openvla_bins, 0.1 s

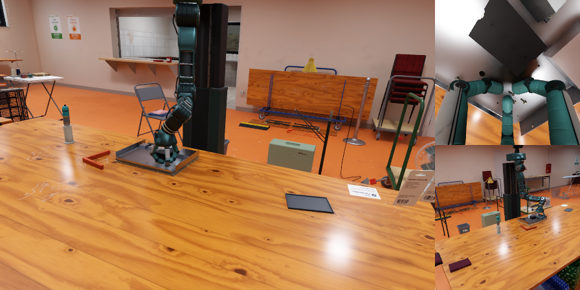R -222 85 1168, -5 94 34, 98 11 -18, 17, tips 0 -16 136, 15 9 136, -14 8 136. Base. Camera 494, 5 -94 -34

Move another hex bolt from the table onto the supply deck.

128 128 128 128 128 128 12 128 129 128 127 127 127 129 127 127 128 128 128
